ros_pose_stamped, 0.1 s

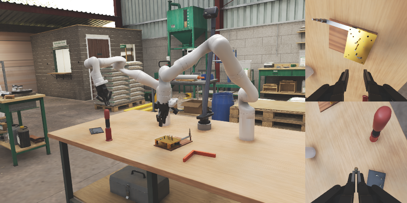R 460 -538 994, -16 24 -96, 90 -35 -24, 3. L 457 -38 920, -18 -27 -95, 96 16 -23, 35. Camera 1568 829 1297, -75 -63 -18, -64 77 -5
right_pose: {position: {x: 0.4604, y: -0.5375, z: 0.9939}, orientation: {x: -0.822, y: -0.550, z: 0.003, w: 0.145}}
right_gripper: {position: 0.0033}
left_pose: {position: {x: 0.4573, y: -0.0377, z: 0.9195}, orientation: {x: 0.629, y: 0.760, z: -0.163, w: 0.016}}
left_gripper: {position: 0.0354}

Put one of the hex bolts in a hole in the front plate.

right_pose: {position: {x: 0.4619, y: -0.4828, z: 0.9954}, orientation: {x: -0.809, y: -0.559, z: 0.001, w: 0.183}}
right_gripper: {position: 0.0029}
left_pose: {position: {x: 0.4609, y: -0.0443, z: 0.9226}, orientation: {x: 0.507, y: 0.841, z: -0.190, w: -0.005}}
left_gripper: {position: 0.0308}
